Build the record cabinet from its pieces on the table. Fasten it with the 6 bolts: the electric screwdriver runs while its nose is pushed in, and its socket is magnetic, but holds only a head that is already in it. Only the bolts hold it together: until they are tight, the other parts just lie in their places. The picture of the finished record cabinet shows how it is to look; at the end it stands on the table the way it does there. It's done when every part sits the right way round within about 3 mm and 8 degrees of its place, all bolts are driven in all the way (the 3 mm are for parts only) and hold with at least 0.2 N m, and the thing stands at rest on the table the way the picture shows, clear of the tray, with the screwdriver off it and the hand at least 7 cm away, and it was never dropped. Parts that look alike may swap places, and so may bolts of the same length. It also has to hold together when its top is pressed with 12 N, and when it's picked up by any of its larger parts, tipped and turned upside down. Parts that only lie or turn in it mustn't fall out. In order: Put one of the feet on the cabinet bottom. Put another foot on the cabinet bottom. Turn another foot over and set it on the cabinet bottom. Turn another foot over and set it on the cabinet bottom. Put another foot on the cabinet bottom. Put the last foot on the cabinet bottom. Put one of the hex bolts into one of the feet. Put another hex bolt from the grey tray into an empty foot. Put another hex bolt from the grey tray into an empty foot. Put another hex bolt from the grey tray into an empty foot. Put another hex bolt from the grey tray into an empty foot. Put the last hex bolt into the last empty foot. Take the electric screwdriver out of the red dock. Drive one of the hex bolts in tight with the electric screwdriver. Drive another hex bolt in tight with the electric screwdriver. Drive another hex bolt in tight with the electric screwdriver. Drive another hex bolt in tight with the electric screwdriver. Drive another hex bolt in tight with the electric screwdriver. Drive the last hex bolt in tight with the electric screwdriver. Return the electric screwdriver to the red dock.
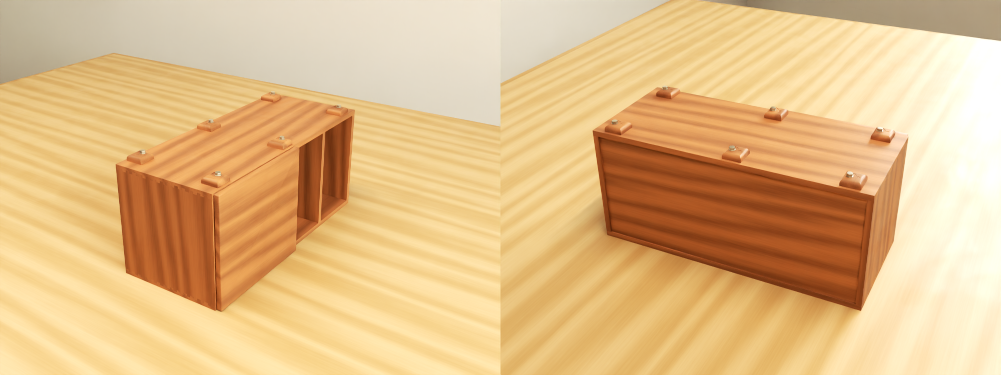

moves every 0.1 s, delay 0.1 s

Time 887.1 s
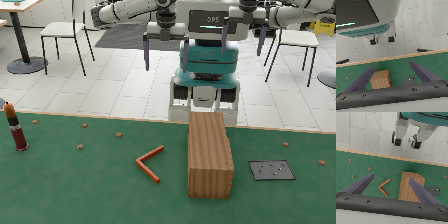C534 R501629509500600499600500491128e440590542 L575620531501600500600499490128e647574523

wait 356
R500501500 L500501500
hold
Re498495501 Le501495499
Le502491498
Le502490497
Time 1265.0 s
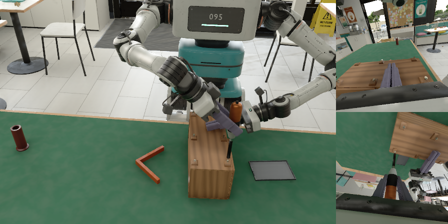C534 R553633424572569506492500600033e471596485 L539664467404529494494501600002e665623508

hold
hold
hold
hold
hold
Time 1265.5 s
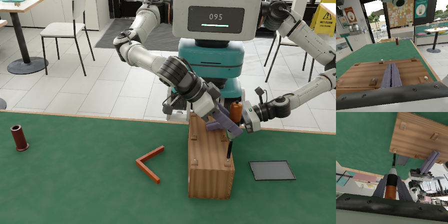C534 R553633424572569506492500600033e471596485 L539664467404529494494501600002e665623508

hold
hold
hold
hold
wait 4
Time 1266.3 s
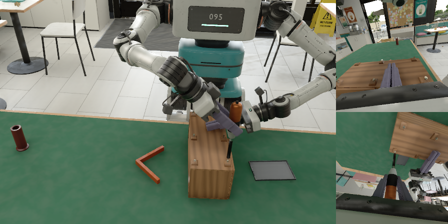C534 R553633424572569506492500600033e471596485 L539664467404529494494501600002e665623508

hold
hold
hold
hold
hold
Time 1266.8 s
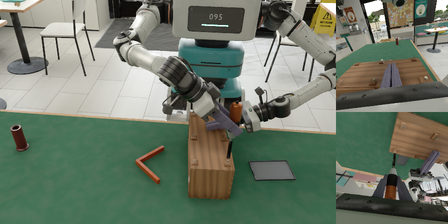C534 R553633424572569506492500600033e471596485 L539664467404529494494501600002e665623508

hold
hold
hold
hold
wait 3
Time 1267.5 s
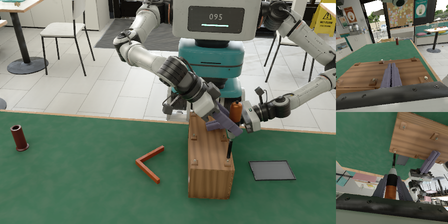C534 R553633424572569506492500600033e471596485 L539664467404529494494501600002e665623508

hold
hold
hold
hold
hold
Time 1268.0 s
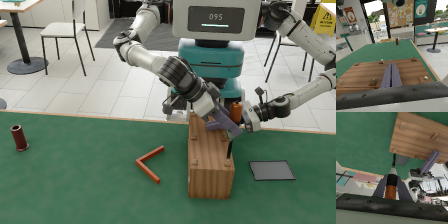C534 R553633424572569506492500600033e471596485 L539664467404529494494501600002e665623508

hold
hold
hold
hold
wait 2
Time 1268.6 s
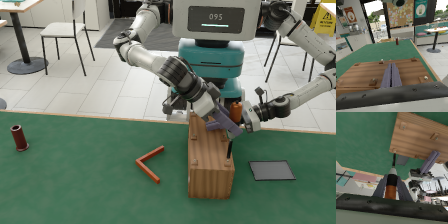C534 R553633424572569506492500600033e471596485 L539664467404529494494501600002e665623508

hold
hold
hold
hold
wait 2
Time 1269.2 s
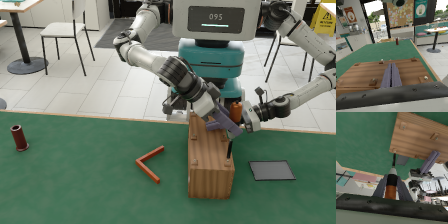C534 R553633424572569506492500600033e471596485 L539664467404529494494501600002e665623508

hold
hold
R499501499
R499504499
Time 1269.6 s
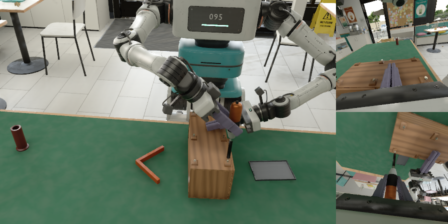C534 R553633424572569506492500600033e471596485 L539664467404529494494501600002e665623508

R499506499
R500504499
R500502500
R501501500
